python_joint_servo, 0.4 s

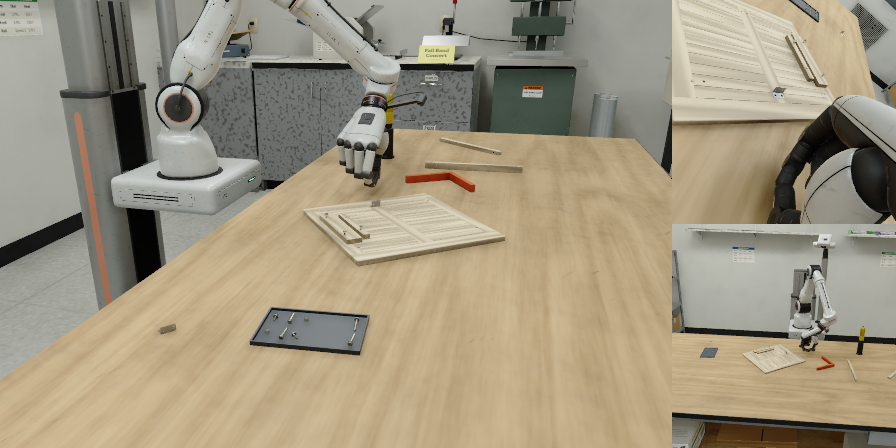R joints -20 23 109 -59 83 111, 544 39 772, -1 0 -100, -10 -100 0, 0, tips 24 59 154, 27 71 156, 9 63 93, -14 60 83, -30 58 76. Torso joints 380. Base. Camera 857 -1277 1167, -28 90 -34, 96 29 -1
arm.servo_j([-0.351, 0.406, 1.901, -1.030, 1.450, 1.929])
arm.gripper.move(0.000)
arm.move_thumb(0.024, 0.059, 0.154)
arm.move_index(0.027, 0.071, 0.156)
arm.move_middle(0.009, 0.063, 0.093)
arm.move_ring(-0.014, 0.060, 0.083)
arm.move_little(-0.030, 0.058, 0.076)
torso.move(0.380)
base.move(0.000, 0.000, 0.000)

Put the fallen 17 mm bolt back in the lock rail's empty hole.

arm.servo_j([-0.350, 0.422, 1.904, -1.026, 1.429, 1.948])
arm.move_thumb(0.025, 0.062, 0.153)
arm.move_index(0.027, 0.069, 0.155)
arm.move_little(-0.029, 0.057, 0.075)
